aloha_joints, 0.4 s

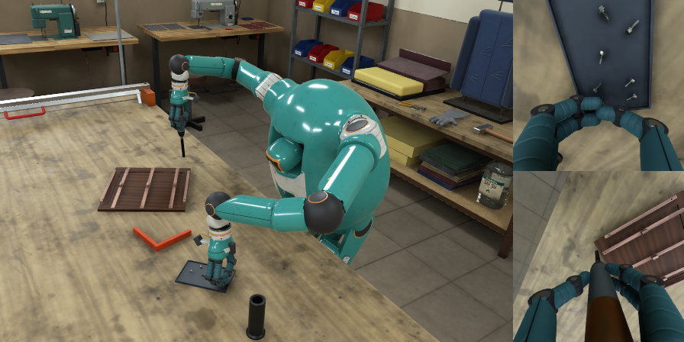R joints -26 81 56 121 95 -102 -16, 271 -500 198, 0 1 -100, 83 56 0, 19, tips 0 -18 143, 12 17 145, -12 19 146. L joints 87 54 -82 105 -105 82 -79, 460 177 13, 1 14 -99, -88 -47 -8, 0, tips 0 6 128, 12 -4 130, -12 -4 129. Torso joints 437. Base. Camera 951 1044 890, -49 -73 -47, -84 54 5
[1.523, 0.946, -1.434, 1.826, -1.841, 1.424, -1.386, 0.00, 0.000, 0.006, 0.128, 0.012, -0.004, 0.130, -0.012, -0.004, 0.129, -0.458, 1.409, 0.985, 2.107, 1.650, -1.785, -0.287, 0.15, 0.000, -0.018, 0.143, 0.012, 0.017, 0.145, -0.012, 0.019, 0.146, 0.437, 0.000, 0.000, 0.000]

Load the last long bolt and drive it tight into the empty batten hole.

[1.554, 0.913, -1.419, 1.828, -1.817, 1.459, -1.356, 0.00, 0.000, 0.004, 0.128, 0.012, -0.003, 0.129, -0.012, -0.003, 0.129, -0.458, 1.410, 0.987, 2.108, 1.652, -1.787, -0.285, 0.04, 0.000, 0.009, 0.129, 0.012, -0.005, 0.136, -0.012, -0.005, 0.135, 0.437, 0.000, 0.000, 0.000]
